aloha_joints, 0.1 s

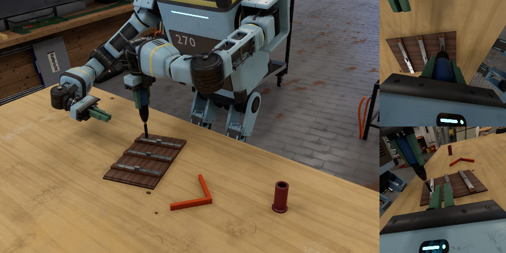R joints 52 34 -40 72 -57 85 -93, 459 -146 137, -26 94 -23, 96 26 0, 8. L joints 94 5 -88 102 77 -94 7, 355 -57 178, -1 0 -100, -100 1 1, 35. Torso joints 472. Base. Camera 1262 930 836, -66 -56 -50, -63 78 -3
[1.640, 0.084, -1.538, 1.785, 1.343, -1.634, 0.114, 0.32, 0.910, 0.600, -0.702, 1.265, -0.988, 1.476, -1.627, 0.07, 0.472, 0.000, 0.000, 0.000]

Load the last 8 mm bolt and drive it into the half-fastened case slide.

[1.637, 0.089, -1.541, 1.787, 1.339, -1.632, 0.112, 0.00, 0.909, 0.599, -0.702, 1.265, -0.988, 1.476, -1.627, 0.08, 0.472, 0.000, 0.000, 0.000]
